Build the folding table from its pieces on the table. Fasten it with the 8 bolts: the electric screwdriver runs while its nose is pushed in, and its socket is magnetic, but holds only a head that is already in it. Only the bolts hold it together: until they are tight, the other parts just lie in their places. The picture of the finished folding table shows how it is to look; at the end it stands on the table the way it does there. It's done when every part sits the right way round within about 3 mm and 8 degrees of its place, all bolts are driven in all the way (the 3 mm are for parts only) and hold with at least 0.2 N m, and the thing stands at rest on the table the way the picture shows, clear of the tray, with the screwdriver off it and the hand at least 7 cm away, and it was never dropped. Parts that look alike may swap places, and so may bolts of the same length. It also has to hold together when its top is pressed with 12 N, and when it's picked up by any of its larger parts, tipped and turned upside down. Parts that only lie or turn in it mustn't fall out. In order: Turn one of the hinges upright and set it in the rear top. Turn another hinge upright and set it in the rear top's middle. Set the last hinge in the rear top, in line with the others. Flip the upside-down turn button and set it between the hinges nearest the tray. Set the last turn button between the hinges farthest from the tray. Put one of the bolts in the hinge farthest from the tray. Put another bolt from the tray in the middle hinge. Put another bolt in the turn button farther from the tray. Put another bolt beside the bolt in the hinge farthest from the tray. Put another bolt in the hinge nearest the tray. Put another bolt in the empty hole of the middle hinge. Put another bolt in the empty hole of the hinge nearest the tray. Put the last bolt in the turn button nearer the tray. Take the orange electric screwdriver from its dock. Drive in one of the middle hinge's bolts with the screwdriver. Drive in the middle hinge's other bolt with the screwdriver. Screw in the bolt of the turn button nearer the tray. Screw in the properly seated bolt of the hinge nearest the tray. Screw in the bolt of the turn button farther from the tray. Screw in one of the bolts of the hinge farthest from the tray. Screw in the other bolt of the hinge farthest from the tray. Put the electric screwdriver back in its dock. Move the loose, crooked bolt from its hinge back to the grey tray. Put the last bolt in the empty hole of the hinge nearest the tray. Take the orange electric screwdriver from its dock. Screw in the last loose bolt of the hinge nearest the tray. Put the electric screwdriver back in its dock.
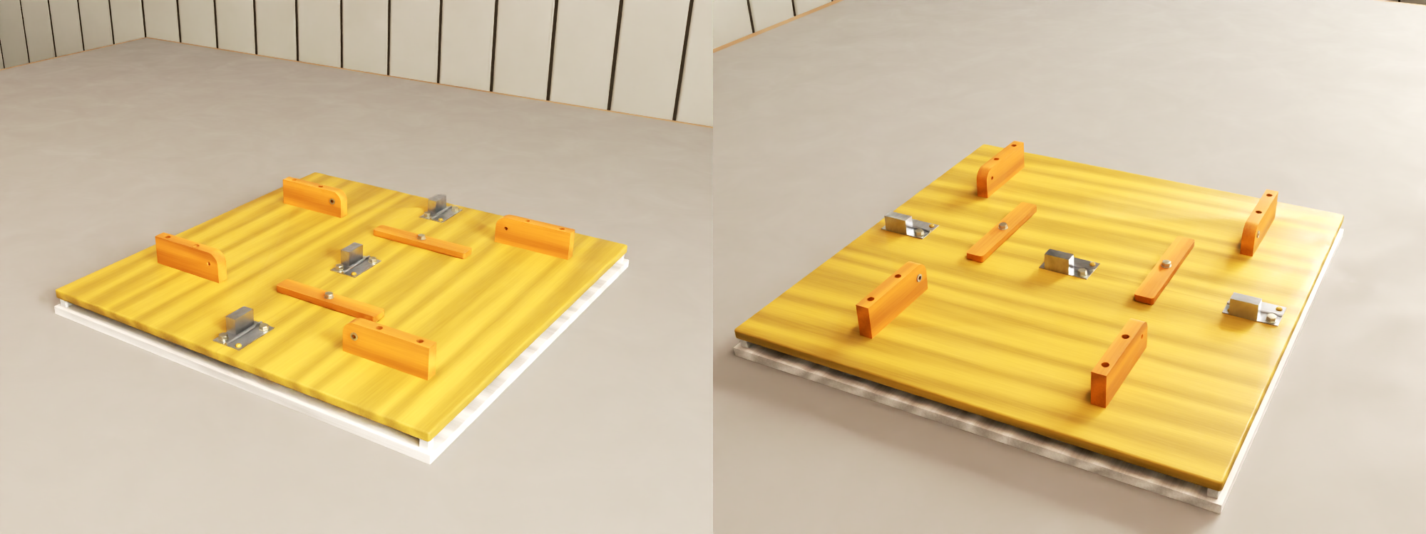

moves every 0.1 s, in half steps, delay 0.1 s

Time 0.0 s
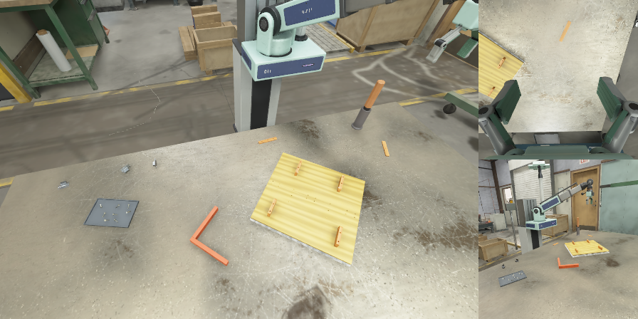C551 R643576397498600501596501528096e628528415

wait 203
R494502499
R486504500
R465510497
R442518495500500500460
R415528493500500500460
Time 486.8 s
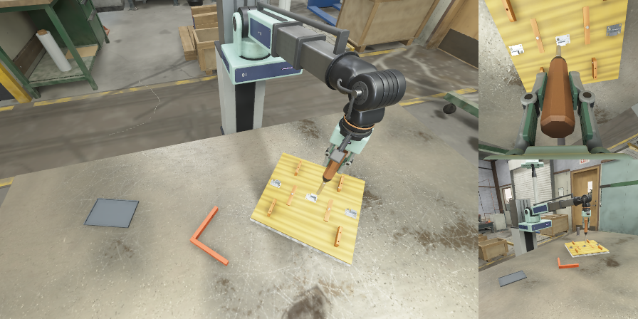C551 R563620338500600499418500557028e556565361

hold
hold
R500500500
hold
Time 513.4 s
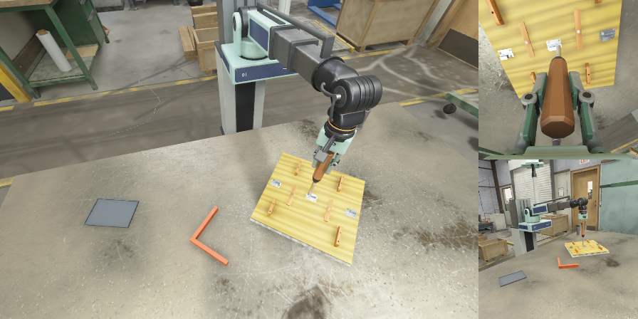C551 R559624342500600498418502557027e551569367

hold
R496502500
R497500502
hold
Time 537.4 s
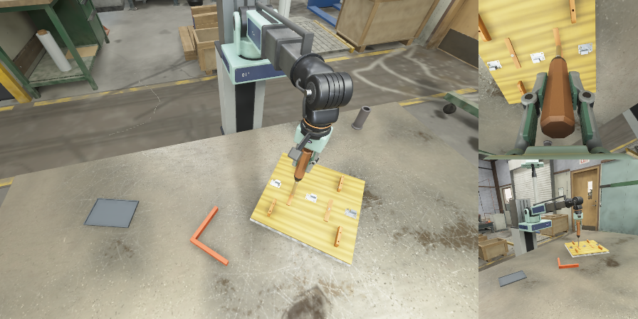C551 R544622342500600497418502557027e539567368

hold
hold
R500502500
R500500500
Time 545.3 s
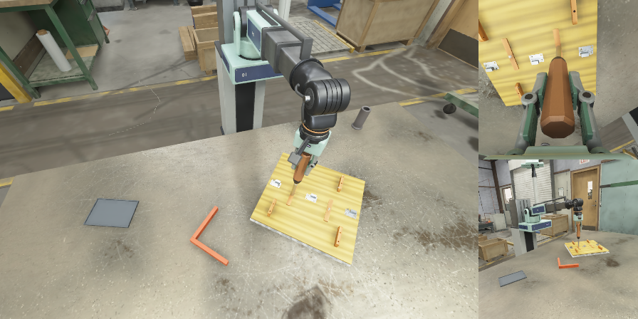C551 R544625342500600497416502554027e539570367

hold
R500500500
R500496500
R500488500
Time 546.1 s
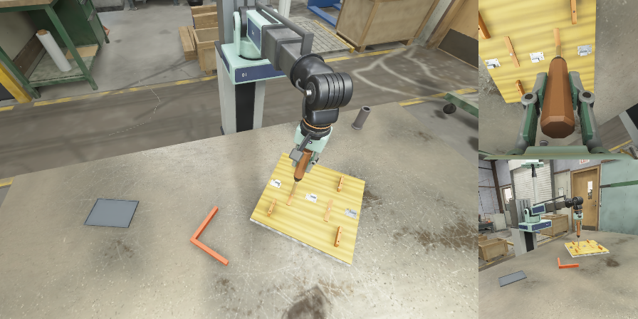C551 R544620343500600497416502554027e539566368

R468480528500504500500
R457496537
R451510541500504500500
R457516537500504500500
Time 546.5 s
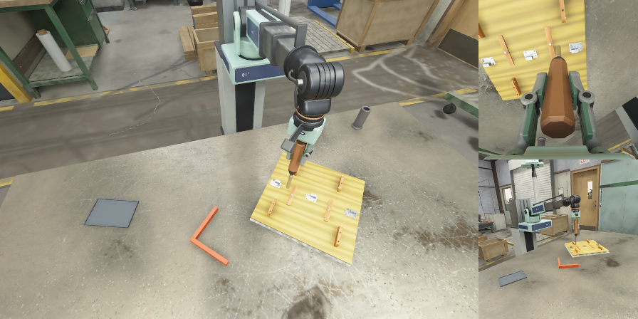C551 R538619348500600497417502555027e534565373

R467518531500504500500
R480514520
R489510509
hold
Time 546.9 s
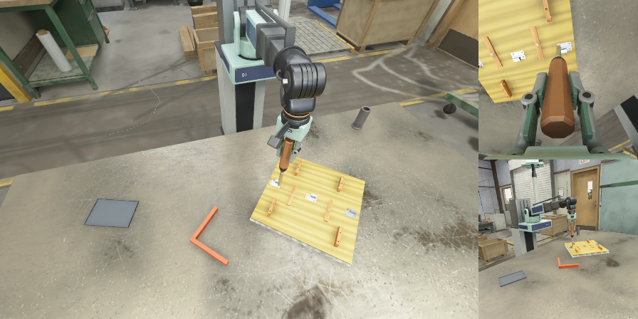C551 R534621351500600497418502557027e530567377

hold
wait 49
R501500502
R503504501
R503508501
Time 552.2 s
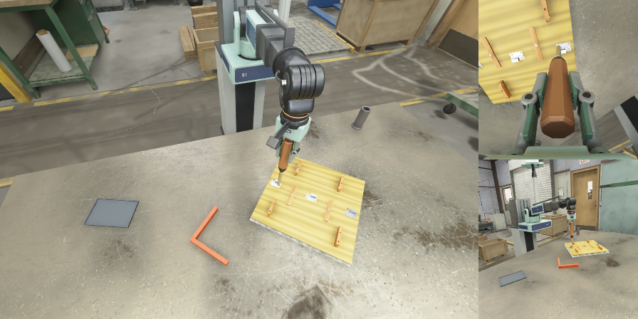C551 R534622351500600497418502557027e530567377

R500510500
R498510501
R497508502
R498506504
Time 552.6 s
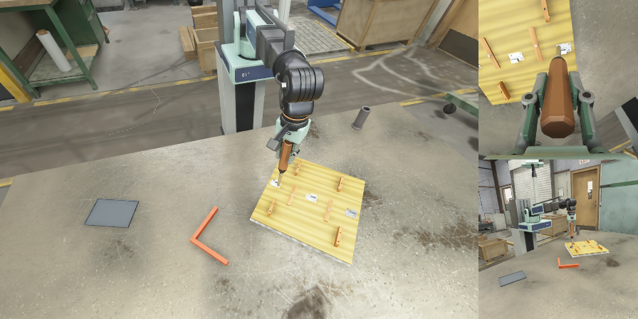C551 R534624352501600497418502557027e530569377

R499506503
R502506503
R503504501
R504504500
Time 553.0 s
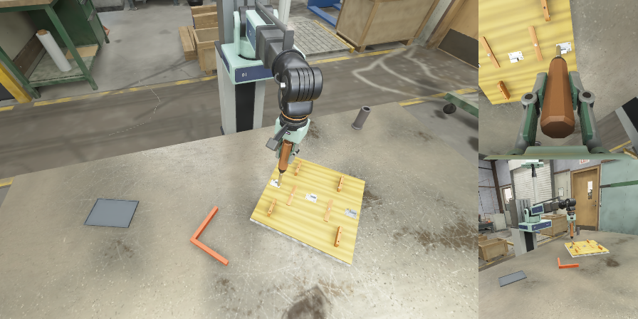C551 R534624352500600497418502557027e530569378

R506502498
R505502497
R504502495
R500502496
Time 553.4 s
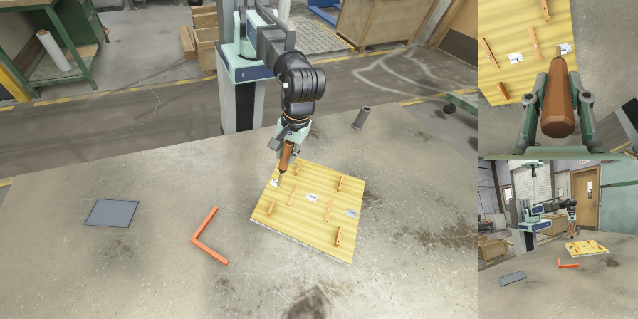C551 R534624352499600497418501557027e531569377

R496500498
hold
R497498499
hold
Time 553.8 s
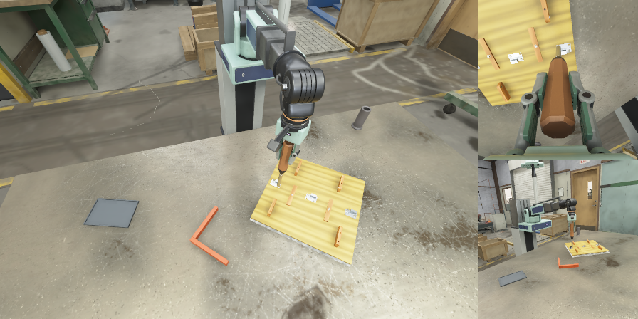C551 R534624351500600498418501557027e530569377

hold
hold
R500502500
R500504500
R500506500
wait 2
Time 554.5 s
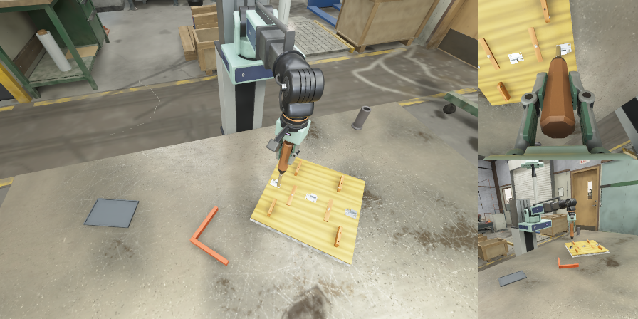C551 R534624351500600498418501557027e530569377

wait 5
R500506500
R500508500
hold
R498508501
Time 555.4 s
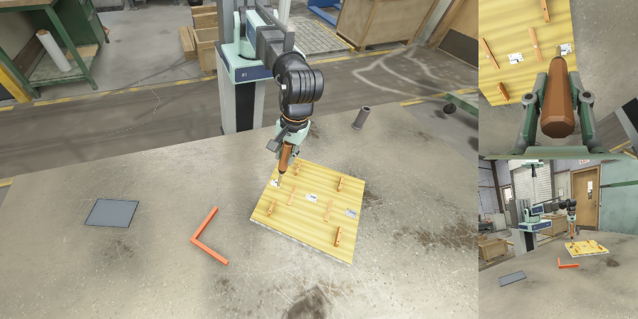C551 R534625351500600497418502557027e530570377

R499508498
R499510498
hold
R501508497
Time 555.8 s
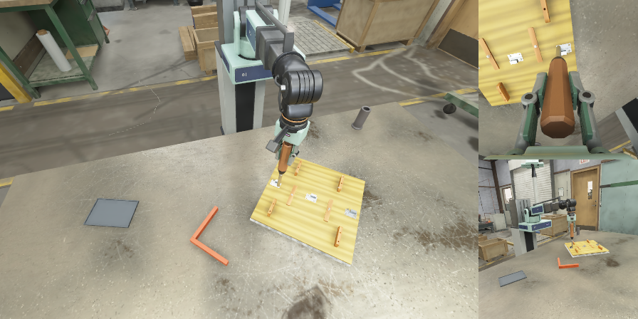C551 R534625351501600498418502557027e530570377

R502508499
hold
R502510499
hold
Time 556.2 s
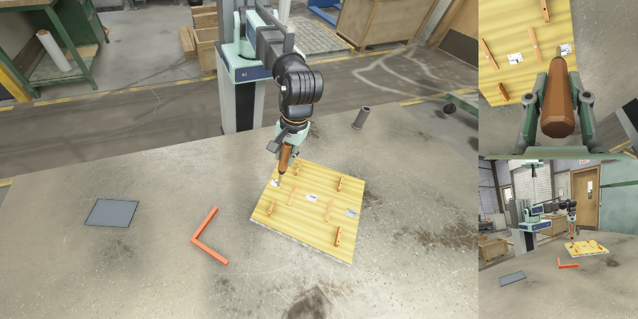C551 R534625351500600498418501557027e530570377

hold
hold
hold
R500510500
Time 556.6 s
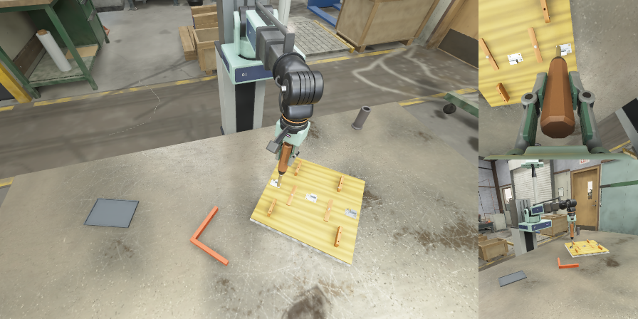C551 R534625351500600498418501557027e530570377

hold
hold
hold
hold
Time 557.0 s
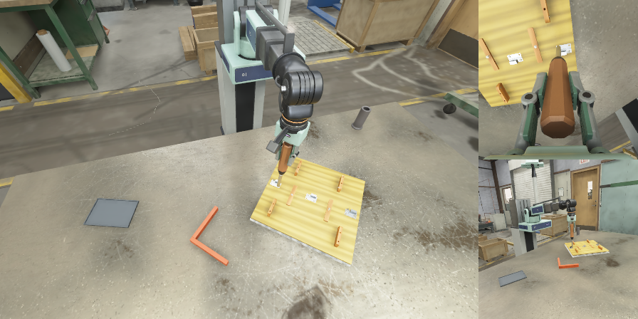C551 R534625351500600497418502557027e530570377

hold
R499510498
hold
hold
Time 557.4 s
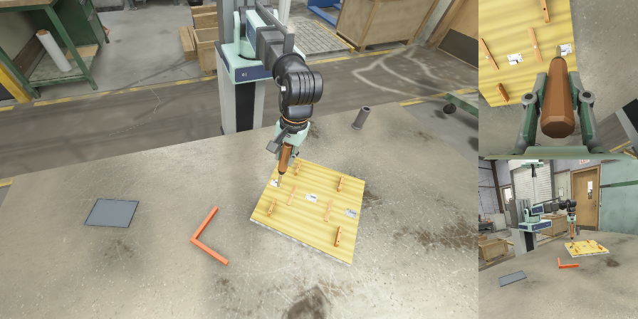C551 R534626351500600497418502557027e530571377

hold
R502510499
hold
hold
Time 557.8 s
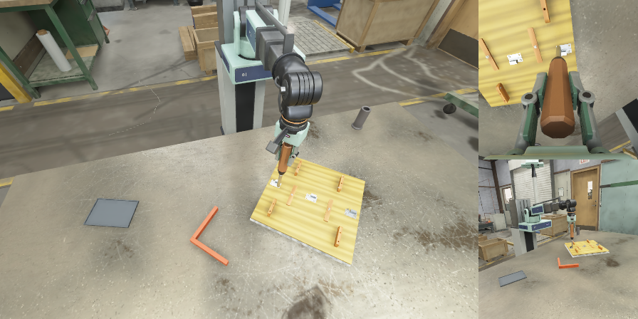C551 R534626351500600498418502557027e530571377

hold
hold
hold
hold
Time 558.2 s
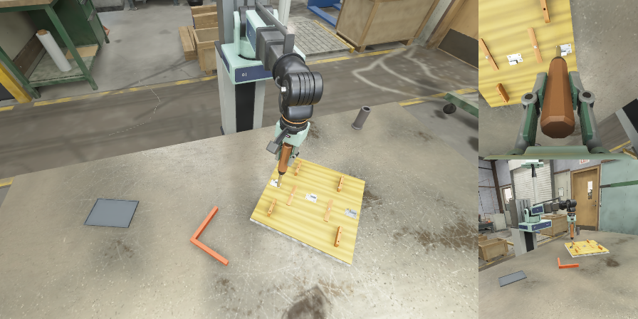C551 R534626351500600498418501557027e530571377

R499510498
hold
hold
hold
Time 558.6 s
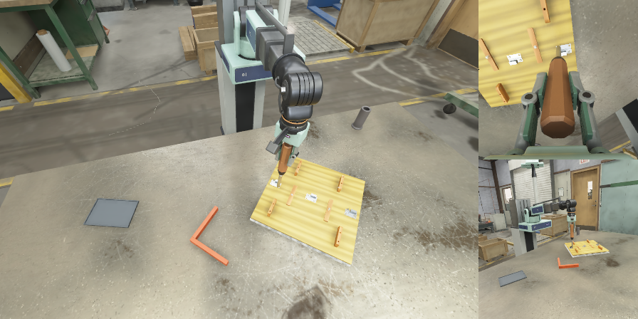C551 R534626351500600498418502557027e530571377

hold
hold
R502510499
hold
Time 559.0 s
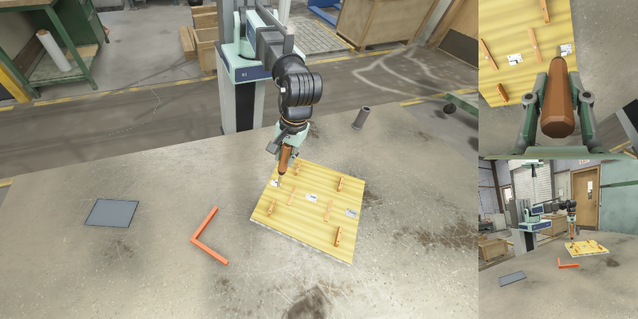C551 R534626351500600498418502557027e530571376

hold
hold
hold
hold
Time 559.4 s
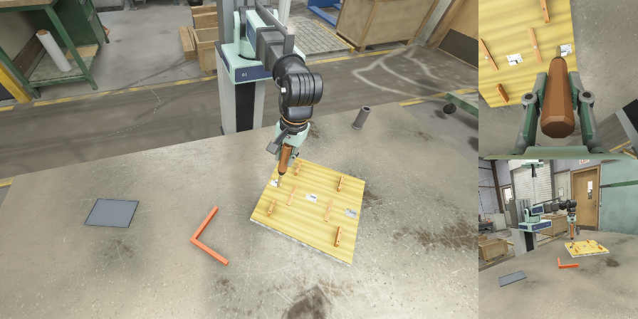C551 R534626351500600498417501556027e530571376

R500510500
hold
hold
hold
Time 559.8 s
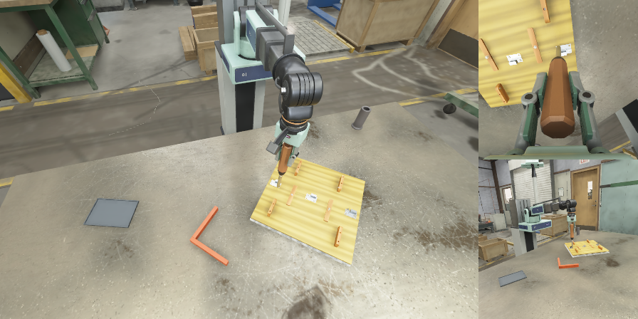C551 R534626351500600497418502557027e530571377

hold
hold
hold
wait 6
R499506498500496500500
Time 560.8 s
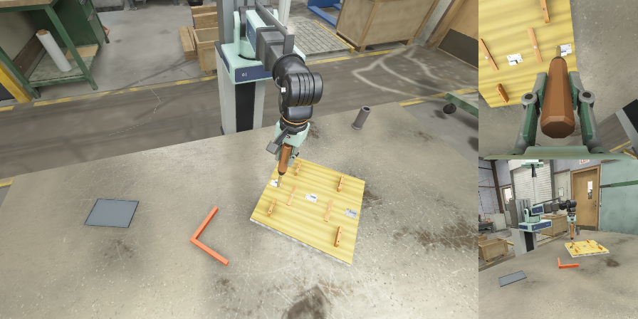C551 R534626351500600497418502557027e530571377

R499502498500494500500
R500500500500494500500
R500500500
hold
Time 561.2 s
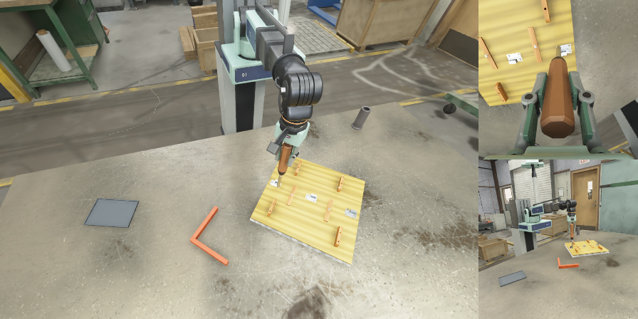C551 R534626351500600498416502554027e530571377

R500492500
R500452500
R500420500
R501422502
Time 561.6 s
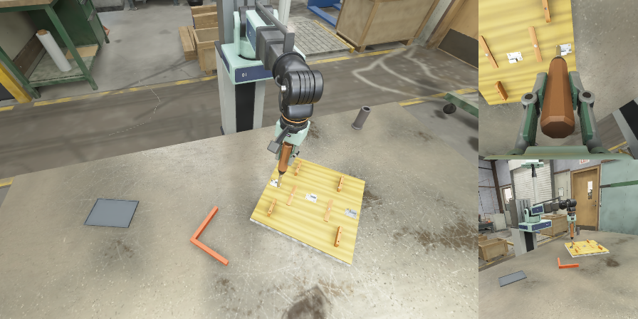C551 R534622351500600498416502554027e530566377

R499450503
hold
hold
R500498500
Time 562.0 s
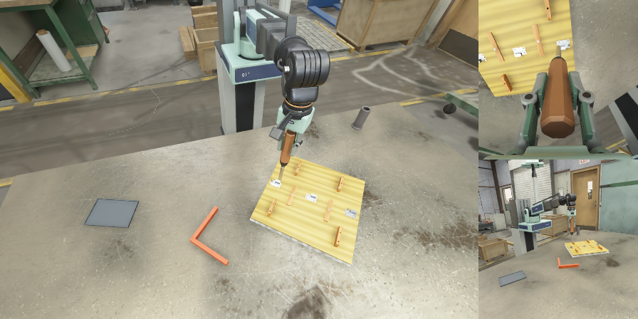C551 R534614352500600498416502554027e530561377

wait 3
R497500502
R492506510
R488514518500502500500
R485522524500504500500
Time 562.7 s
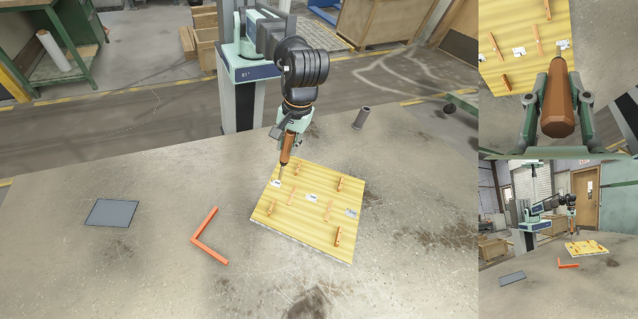C551 R533615352500600498416502554027e529562378

R482528528500506500500
R483528525
R487526520
R492518513500502500500
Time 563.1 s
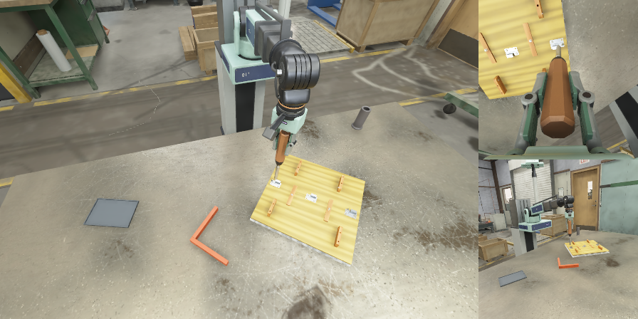C551 R530619356500600498417502556027e527566382

R496512505
hold
hold
hold
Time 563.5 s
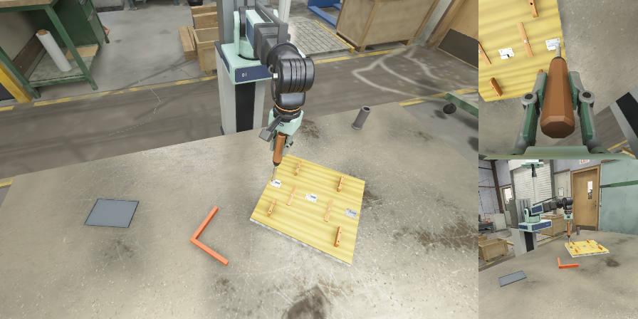C551 R530622357500600498418502557027e527567383

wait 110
R500496500
R503492498
R515482490
R532470479
R554462462
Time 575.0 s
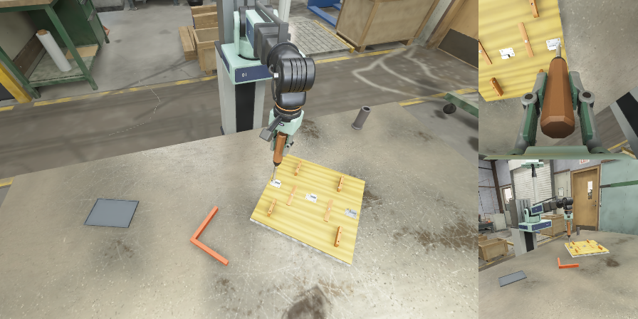C551 R531620356500600497418502557027e528565381

R578456447
R598460434
R610468424
R617484420
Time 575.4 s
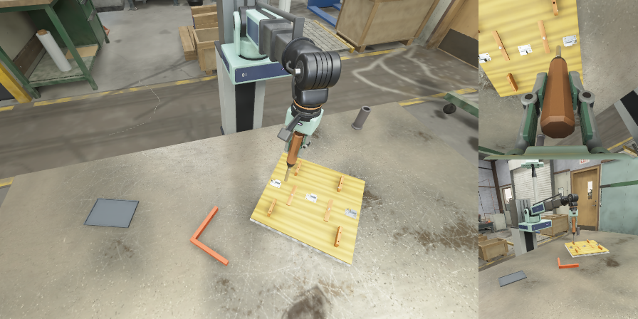C551 R543614348500600498418501557027e540560371

R618498417
R612514423
R602526429
R583532444
